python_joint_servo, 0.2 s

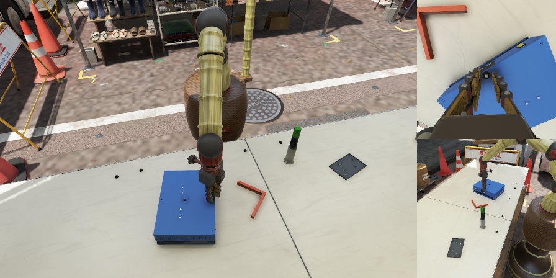R joints 15 28 35 67 0 50 -62, 679 -175 113, 0 -1 -100, 73 -68 1, 25. Torso joints 196. Base. Camera 1221 -277 961, -70 13 -70, 22 98 -4
arm.servo_j([0.261, 0.492, 0.607, 1.173, -0.001, 0.866, -1.077])
arm.gripper.move(0.025)
torso.move(0.196)
base.move(0.000, 0.000, 0.000)

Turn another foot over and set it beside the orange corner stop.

arm.servo_j([0.243, 0.433, 0.620, 1.222, 0.002, 0.862, -1.001])
arm.gripper.move(0.029)
